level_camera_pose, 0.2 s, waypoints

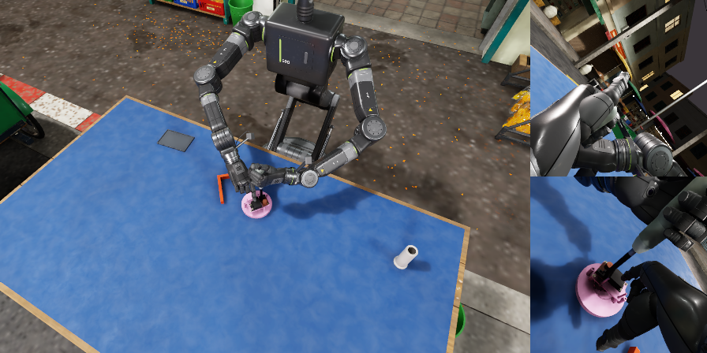R -81 997 665, 4 100 -6, 54 -7 -84, 69, tips 15 -10 124, 15 104 124, 6 43 74, -10 40 66, -21 39 59. L -68 825 662, -81 -23 54, 52 14 84, 0, tips 68 -94 79, 21 -42 82, 6 -32 71, -11 -29 67, -28 -41 71. Base. Camera 1065, -1 81 59, 100 1 0
R480749416504600494554493416069t500500500i500500500m500500500r500500500l500500500 L483706416419477554552514584000t500500500i500500500m500500500r500500500l500500500 B500500500

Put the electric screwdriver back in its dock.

R480749416503600494554493416070l500500499 L483706416419478555553514584000t495498501i500500495m500498494r500498495l500500499 B500499500
